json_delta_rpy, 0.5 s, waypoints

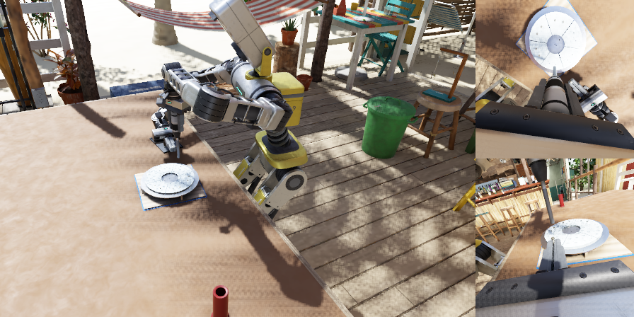R 379 -33 81, -14 98 -12, 99 14 0, 2. L 367 57 227, -1 0 -100, 62 -79 -1, 33. Base. Camera 498 1232 873, -25 -79 -55, -96 28 4

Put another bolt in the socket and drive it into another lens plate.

{"right": {"position": {"x": 0.1, "y": -0.4, "z": -0.2}, "grip": 0.00}, "left": {"position": {"x": 13.6, "y": -64.2, "z": 19.7}, "rotation": {"roll": -0.2, "pitch": -0.2, "yaw": 0.0}, "grip": 0.21}, "base": {"forward": -0.1, "left": 0.0, "turn_left": 0.0}}
